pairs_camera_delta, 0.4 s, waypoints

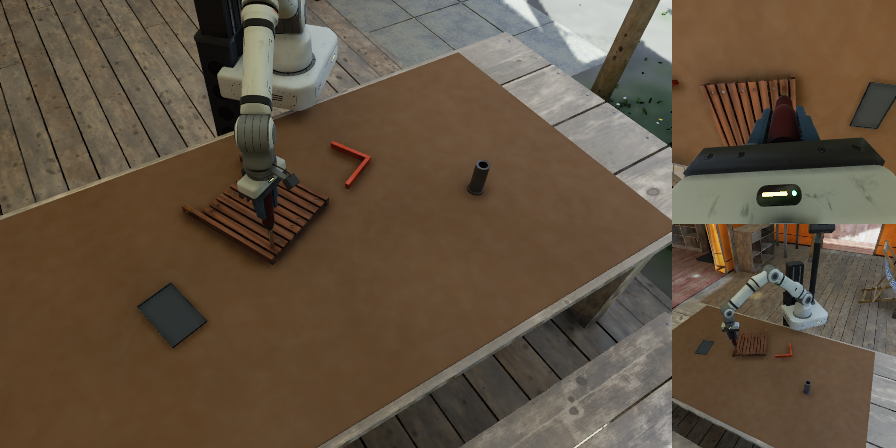R -158 -37 1184, 0 62 78, -55 65 -52, 34. Base. Camera 1849, 1 -62 -78

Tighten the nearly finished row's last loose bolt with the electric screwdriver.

position x=+0 y=+5 z=+6 rotation rx=+0.2 ry=-0.1 rz=+0.1 grip=-34 | base forward=+0 left=+0 turn_left=+0.0
